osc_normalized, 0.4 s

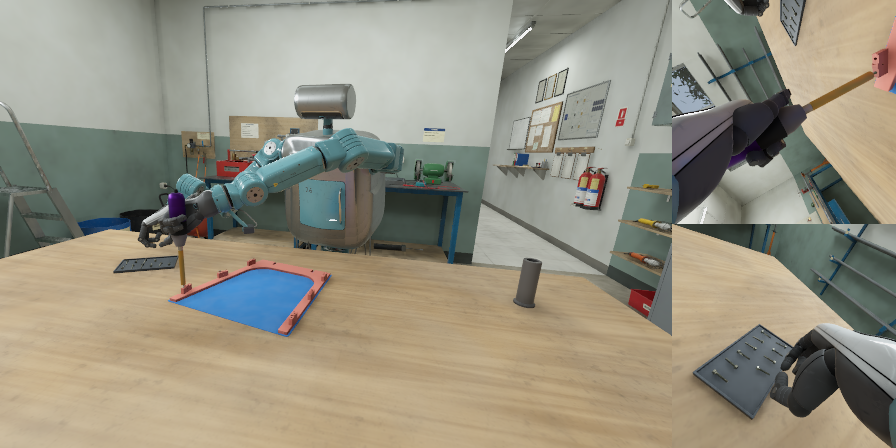R 600 -331 32, 19 22 -96, 78 -63 1, 0, tips 17 37 106, 19 57 108, 6 43 74. L 786 -62 163, 93 -1 -37, 2 100 4, 0, tips 66 -95 79, 21 -30 75, 5 -28 62. Base. Camera 1193 523 353, -89 -39 -24, -41 91 4

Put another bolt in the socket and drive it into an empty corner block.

[0.000, 0.000, 0.000, 0.000, 0.000, 0.000, 0.99, 0.000, 0.000, 0.000, 0.000, 0.000, 0.000, 0.000, 0.000, 0.000, 0.004, -0.018, -0.003, 0.000, 0.000, 0.000, 0.99, 0.000, 0.000, 0.000, 0.000, 0.000, 0.000, 0.000, 0.000, 0.000, 0.000, 0.000, 0.000]
